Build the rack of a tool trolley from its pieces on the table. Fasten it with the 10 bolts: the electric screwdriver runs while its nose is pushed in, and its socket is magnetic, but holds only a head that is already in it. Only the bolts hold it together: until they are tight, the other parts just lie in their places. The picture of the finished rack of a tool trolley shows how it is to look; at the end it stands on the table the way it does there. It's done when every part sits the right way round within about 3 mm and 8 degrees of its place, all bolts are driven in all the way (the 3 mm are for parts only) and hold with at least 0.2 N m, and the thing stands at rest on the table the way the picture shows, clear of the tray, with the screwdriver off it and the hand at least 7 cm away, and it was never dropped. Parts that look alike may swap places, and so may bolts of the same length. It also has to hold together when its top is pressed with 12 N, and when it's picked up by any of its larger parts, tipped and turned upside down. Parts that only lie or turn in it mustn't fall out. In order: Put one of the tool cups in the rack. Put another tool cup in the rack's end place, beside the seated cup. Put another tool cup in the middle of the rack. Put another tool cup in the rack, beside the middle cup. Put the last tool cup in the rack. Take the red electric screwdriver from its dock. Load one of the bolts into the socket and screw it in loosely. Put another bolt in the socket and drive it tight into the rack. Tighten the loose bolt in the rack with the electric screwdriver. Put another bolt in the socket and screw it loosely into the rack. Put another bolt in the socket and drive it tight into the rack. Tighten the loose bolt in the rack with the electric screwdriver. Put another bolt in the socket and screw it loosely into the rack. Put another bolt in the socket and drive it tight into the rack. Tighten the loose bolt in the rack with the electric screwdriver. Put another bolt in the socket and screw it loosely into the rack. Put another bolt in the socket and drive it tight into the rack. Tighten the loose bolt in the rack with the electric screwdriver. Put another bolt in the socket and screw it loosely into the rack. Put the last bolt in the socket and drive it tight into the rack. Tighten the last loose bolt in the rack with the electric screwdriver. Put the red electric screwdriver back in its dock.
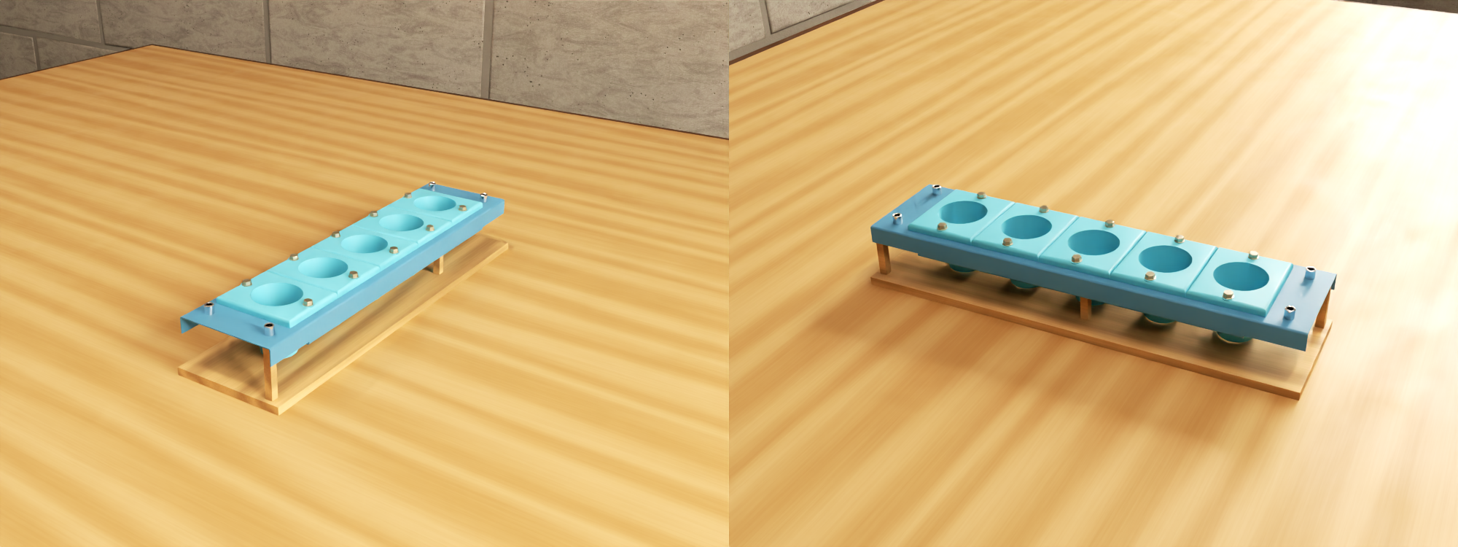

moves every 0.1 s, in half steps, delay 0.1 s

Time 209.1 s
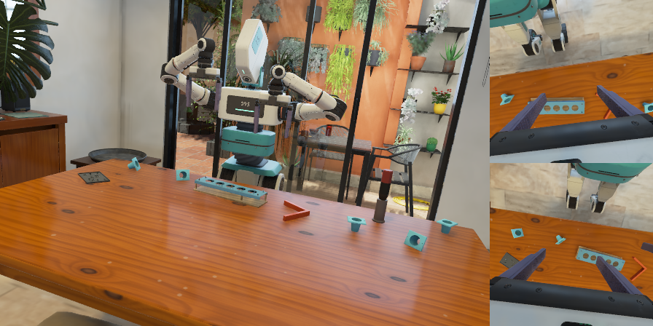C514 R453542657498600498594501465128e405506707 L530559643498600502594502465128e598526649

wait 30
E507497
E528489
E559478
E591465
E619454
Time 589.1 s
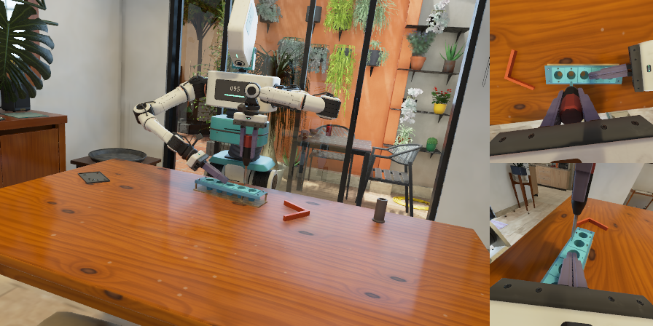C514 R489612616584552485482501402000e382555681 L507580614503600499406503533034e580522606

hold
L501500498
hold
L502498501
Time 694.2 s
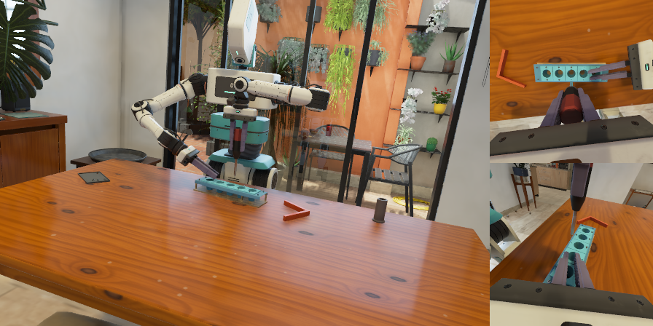C514 R477610622584552486482501402015e377554693 L496575621503600499406503533034e567516603

R500510500500500500497
R500510500 L500498500
R500506500500500500497
R500508500
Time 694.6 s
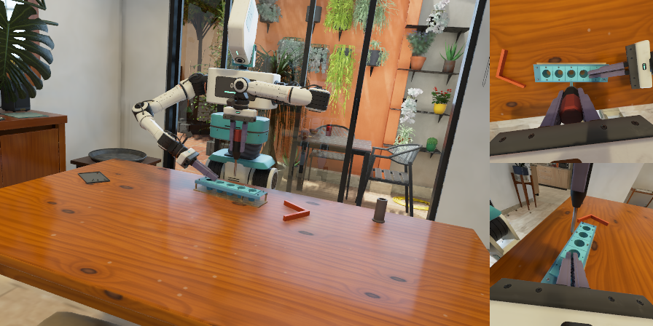C514 R477613622584552486482501402004e378555693 L496575621503600499406503533034e567516603

hold
hold
hold
hold
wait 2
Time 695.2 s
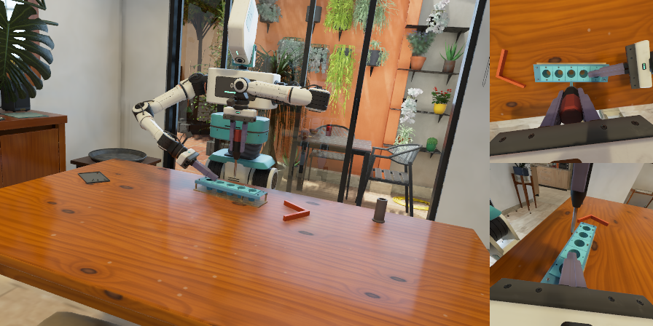C514 R477613622584552486483501402000e378555693 L496576621503600499406503533034e567516603

hold
hold
hold
hold
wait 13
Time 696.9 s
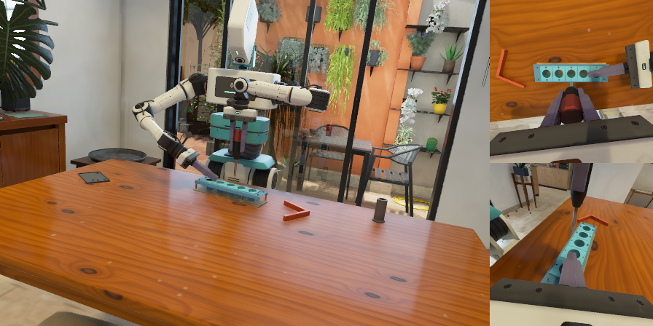C514 R477613622584552486483501402000e378555693 L496575621503600499406503533034e567516603

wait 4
L499502498
L498506494
L498508494
L497508497
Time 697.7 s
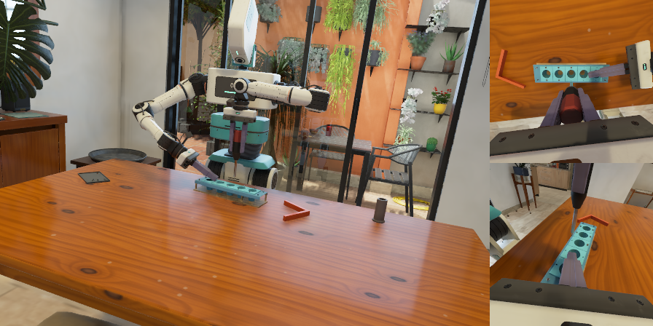C514 R477613622584552486483501402000e378555693 L496576620503600499406503533034e567516603

L498508499
L500510500
L502510499
L502506499
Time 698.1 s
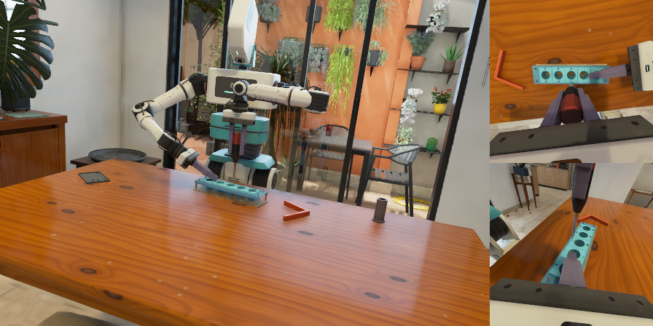C514 R477613622584552486483501402000e378555693 L495579620503600499406503533034e567518603

L499504498
hold
L499502498
hold
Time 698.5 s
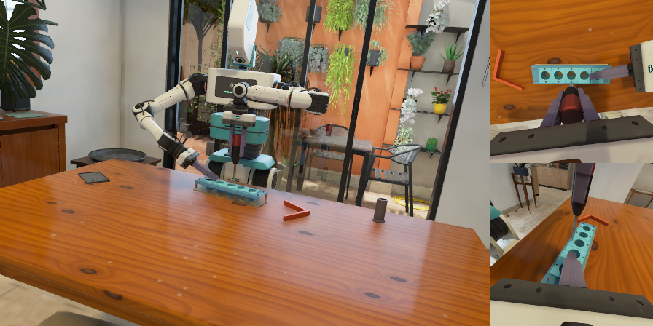C514 R477613622584552486483501402000e378555693 L496580620503600499406503533034e568518603

L502500499
L501498502
L501500502
L499500502
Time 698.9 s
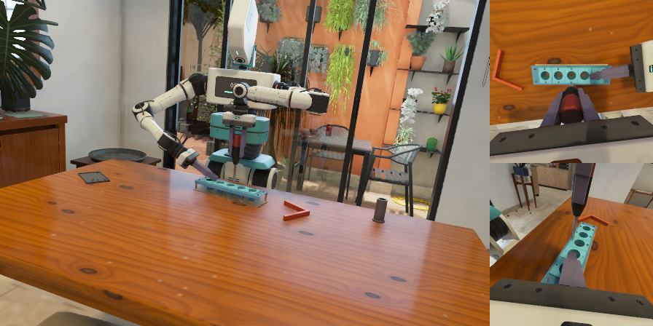C514 R477613622584552486483501402000e378555693 L496581620503600499406503533034e568519603

hold
L498500501
hold
L500502500
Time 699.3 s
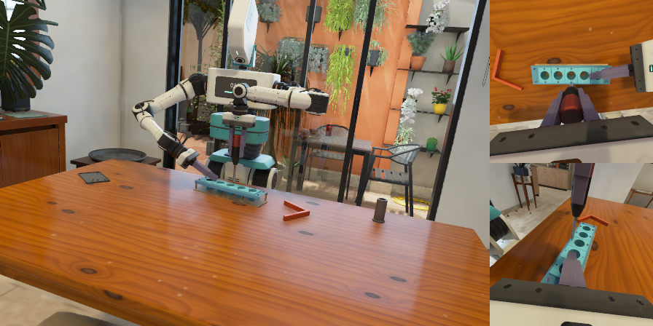C514 R477613622584552486483501402000e378555693 L495581620503600499406503533034e567519603

L502504499
L501502498
L499500496
L499500498
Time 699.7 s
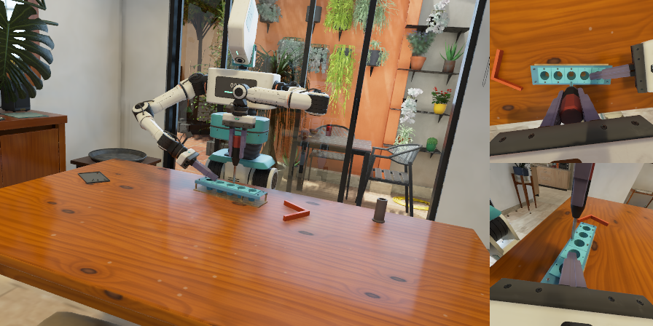C514 R477613622584552486483501402000e378555693 L496582620503600499406503533034e568519603

L502500501
hold
L501498502
L499498502
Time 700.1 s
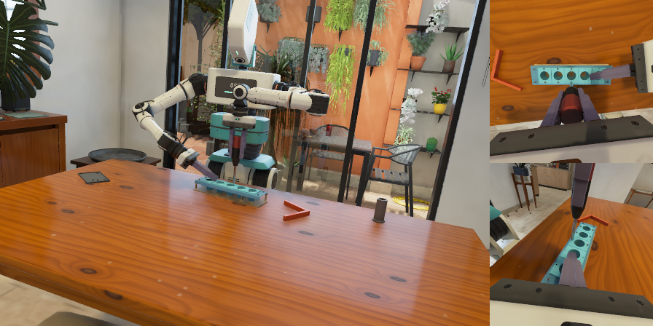C514 R477613622584552486483501402000e378555693 L496582620502600499406503533034e568519603

hold
L498498501
L498500499
hold
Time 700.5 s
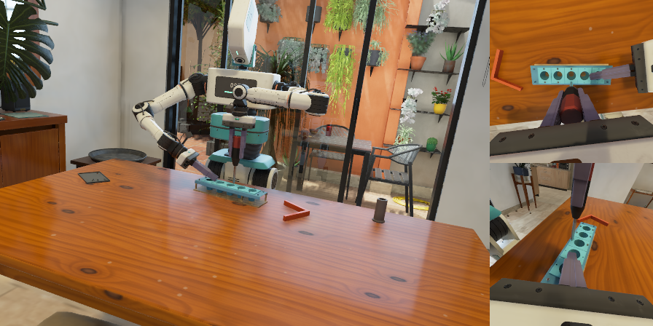C514 R477613622584552486483501402000e378555693 L496582620503600499406503533034e567519603

L501500498
hold
L502500499
L502500501
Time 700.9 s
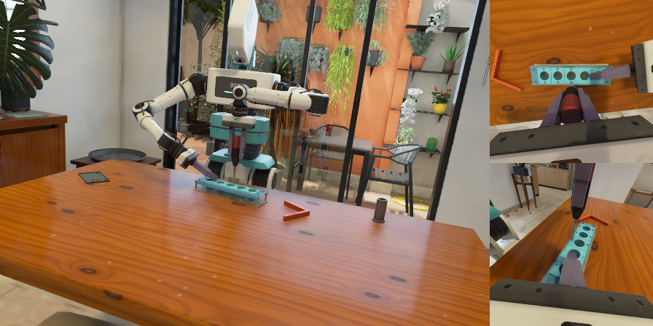C514 R477613622584552486483501402000e378555693 L496582620503600500406503533034e568520603

hold
L501502502
L499502502
L498502501
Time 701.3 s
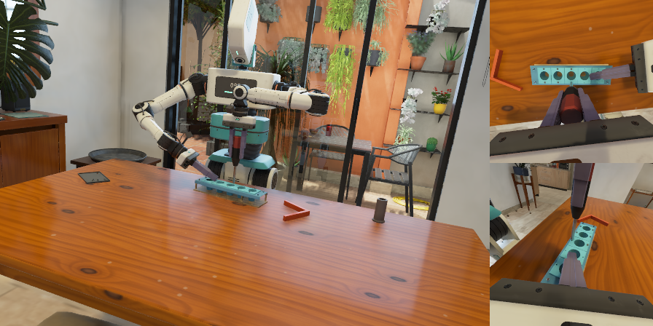C514 R477613622584552486483501402000e378555693 L496582620502600499406502533034e568520603

hold
L499506498
L500508500
L502508499
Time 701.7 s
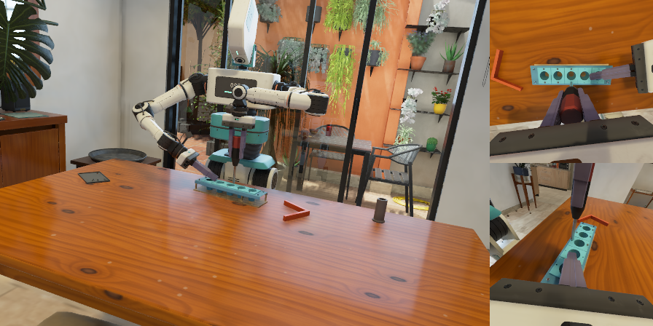C514 R477613622584552486483501402000e378555693 L495583620503600499406503533034e567520603

L502508499
hold
L500506500
hold
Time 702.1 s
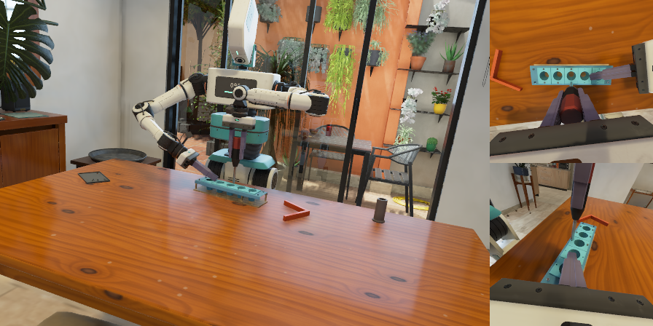C514 R477613622584552486483501402000e378555693 L496583620503600499406503533034e568520603

hold
L500506500
hold
L500508500
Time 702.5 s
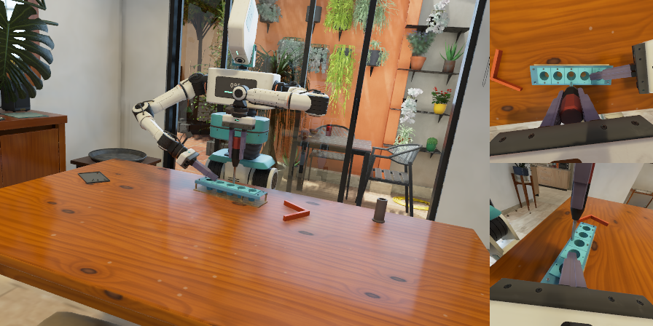C514 R477613622584552486483501402000e378555693 L495583620503600499406503533034e567520603

hold
hold
hold
hold
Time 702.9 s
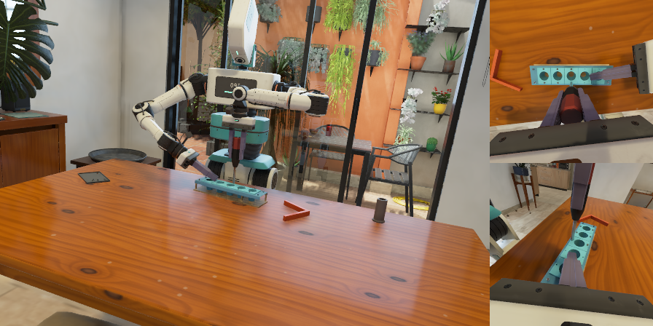C514 R477613622584552486483501402000e378555693 L495583620503600499406503533034e567520603

hold
hold
hold
hold
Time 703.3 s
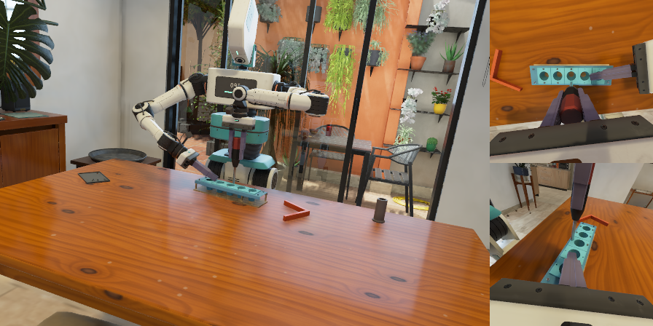C514 R477613622584552486483501402000e378555693 L495583620503600499406503533034e567520603

hold
hold
hold
hold
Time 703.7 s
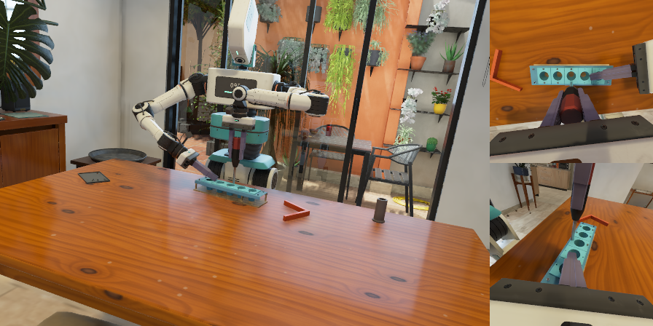C514 R477613622584552486482501402000e378555693 L495584620503600499406503533034e567520603

hold
L500506500
hold
hold
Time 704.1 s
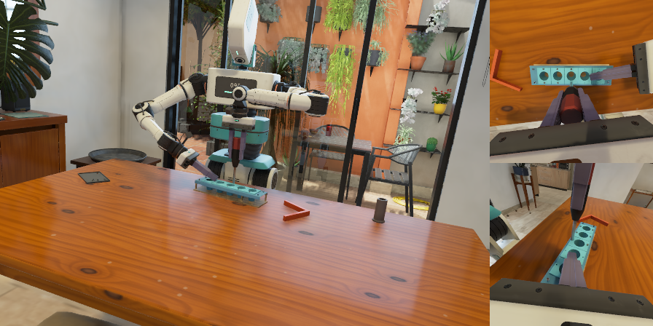C514 R477613622584552486482501402000e378555693 L495584620503600499406503533034e567520603

L500506500
hold
hold
L500506500
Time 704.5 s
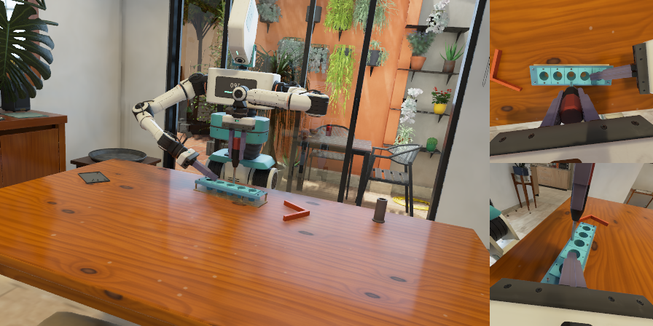C514 R477613622584552486482501402000e378555693 L495584620503600499406503533034e567520603

hold
L500506500
hold
hold
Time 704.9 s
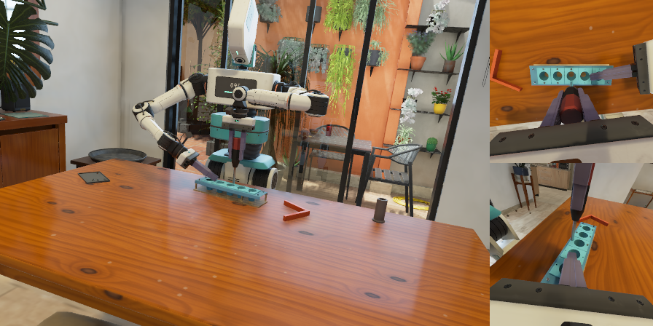C514 R477613622584552486482501402000e378555693 L495584620503600499406503533034e567520603

hold
L500506500
hold
hold
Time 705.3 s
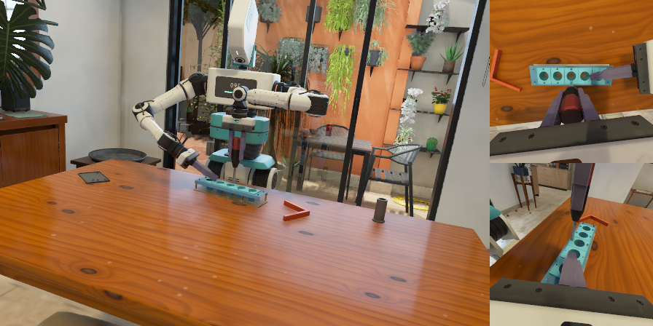C514 R477613622584552486482501402000e378555693 L495584620503600499406503533034e567520603

L500506500
hold
hold
hold
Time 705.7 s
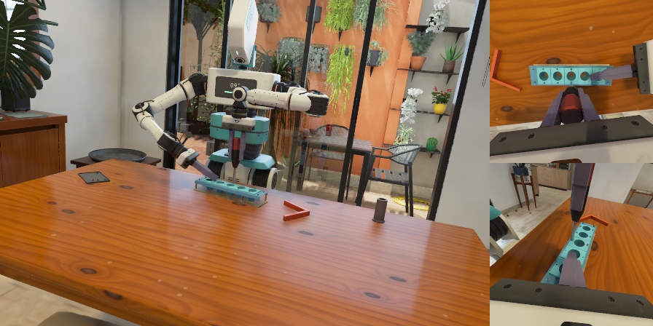C514 R477613622584552486482501402000e378555693 L495584620503600499406503533034e567520603

hold
hold
hold
hold
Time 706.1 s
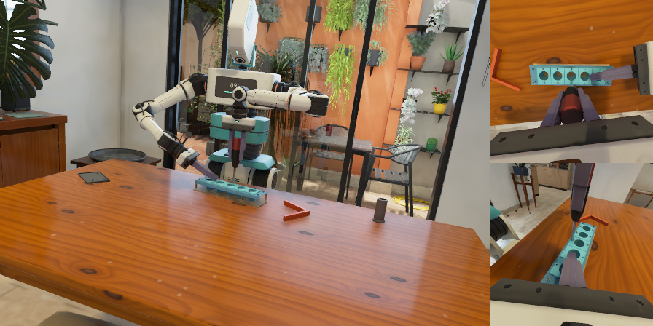C514 R477613622584552486482501402000e378555693 L496584620503600499406503533034e567521603

hold
L500506500
hold
hold
hold
hold
hold
hold
hold
hold
L500506500
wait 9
L500502500
L500496500
L500488500
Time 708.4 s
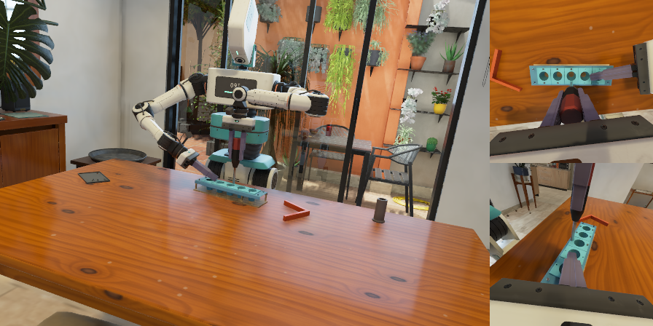C514 R477613622584552486482501402000e378555693 L495584620503600499406503533034e567520603

L499480498
L493476490
L487482475
L482492464
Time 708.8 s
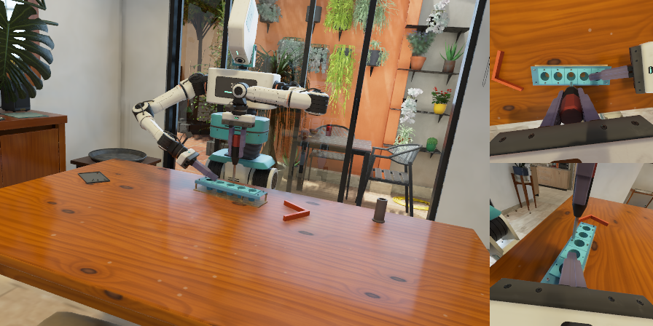C514 R477613622584552486482501402000e378555693 L495581619503600500406503533034e567519603

L477496456e485492498
Re499496496 L479498462
L484500473e491496498
Re498504499 L491502484
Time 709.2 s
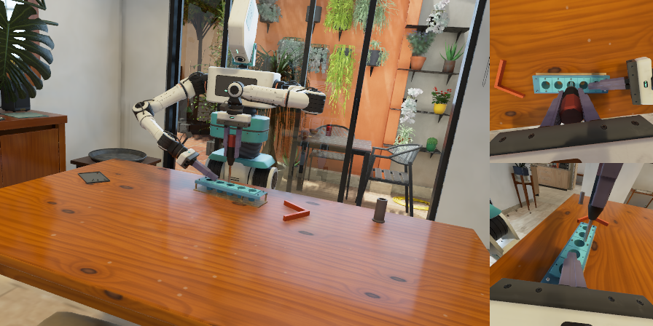C514 R478613622584552486483501402000e378554693 L491580611503600500406503533034e564518602

L495502489e498496499
L499506496
L499500496
L500502500
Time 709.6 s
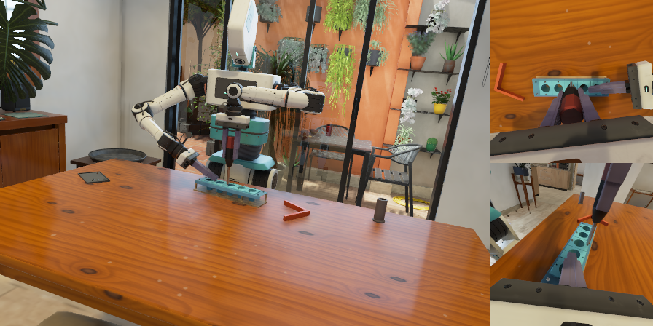C514 R478613622584552486483501402000e377556693 L489581608503600499406503533034e563518602

L500504500
L500504500
hold
L500502500
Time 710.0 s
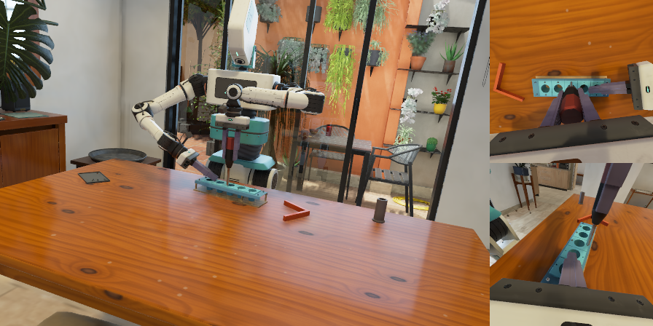C514 R478613622584552486483501402000e377555693 L489582609503600499406503533034e563519602

L500504500
L500506500
L500508500
L500510500
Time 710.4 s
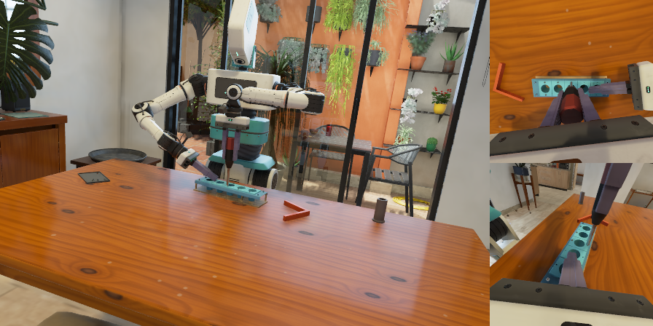C514 R478613622584552486483501402000e377555693 L489582609503600499406503533034e563519602

L500510500
L500510500
hold
hold
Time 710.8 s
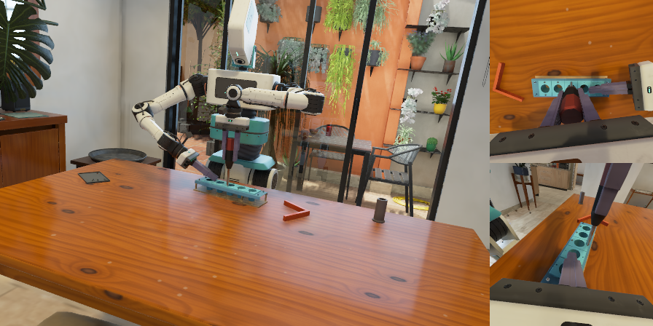C514 R478613622584552486483501402000e377555693 L489583609503600499406503533034e563519602

L499508498
L500508500
L500508500
hold
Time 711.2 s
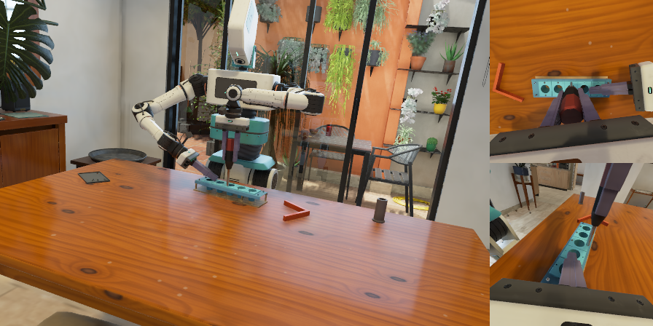C514 R478613622584552486483501402000e377555693 L489583608503600499406503533034e563519602

hold
hold
hold
hold
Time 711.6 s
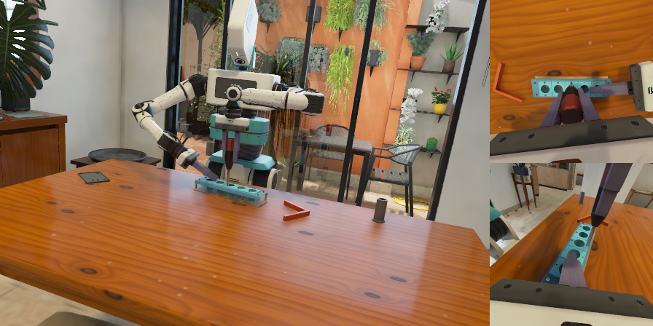C514 R478613622584552486483501402000e377555693 L489583608503600499406503533034e563519602

hold
hold
hold
hold
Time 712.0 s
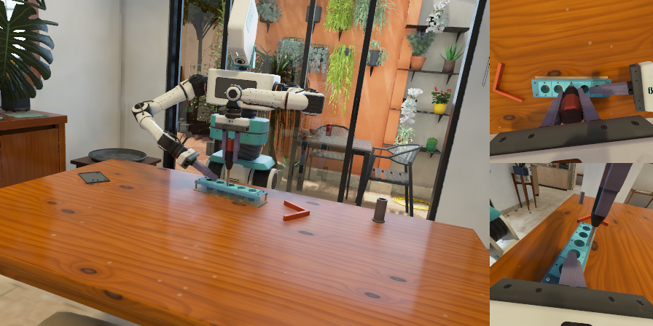C514 R478613622584552486483501402000e377555693 L489584608503600499406503533034e563519602

hold
hold
hold
hold
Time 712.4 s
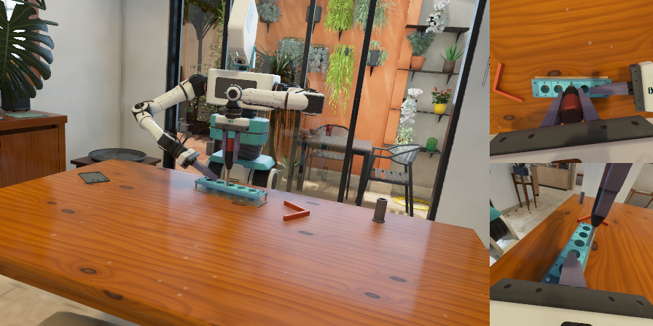C514 R478613622584552486483501402000e377555693 L489584608503600499406503533034e563519602

L500506500
hold
hold
L500506500
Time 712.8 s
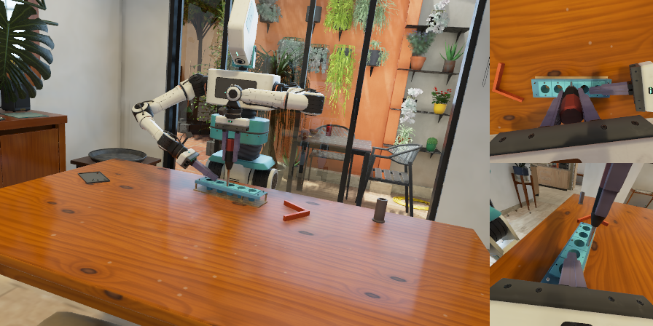C514 R478613622584552486483501402000e377555693 L489584608503600499406503533034e563520602

hold
hold
L500506500
L500508500
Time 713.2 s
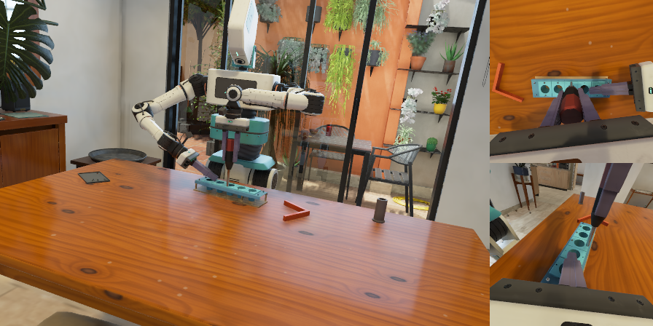C514 R478613622584552486483501402000e377555693 L489584608503600499406503533034e563520602

hold
hold
hold
hold
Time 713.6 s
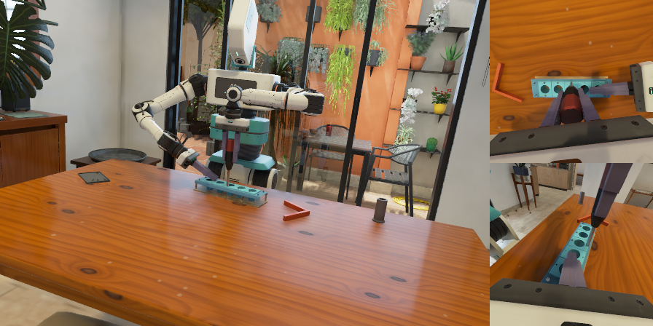C514 R478613622584552486483501402000e377555693 L489584608503600499406503533034e563520602

hold
L500508500
hold
hold
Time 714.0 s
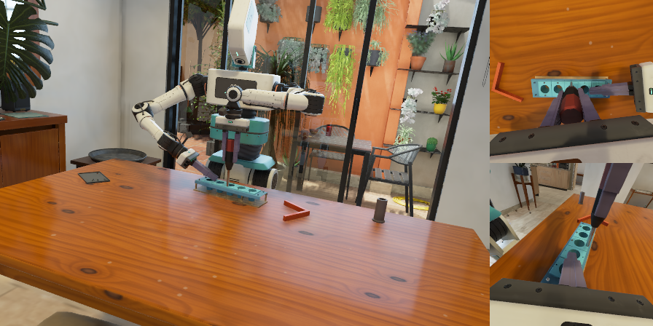C514 R478613622584552486483501402000e377555693 L489584608503600499406503533034e563520602

hold
hold
hold
hold
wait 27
